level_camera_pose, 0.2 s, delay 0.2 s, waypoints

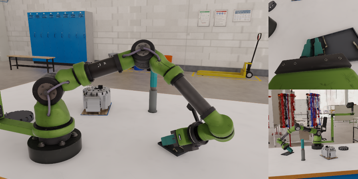R 120 360 648, -54 54 65, 82 15 55, 14. Camera 383, 0 26 97, 100 -1 0
R530590412446554565582515555014

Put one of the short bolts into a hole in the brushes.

R530590412446554565582515555000
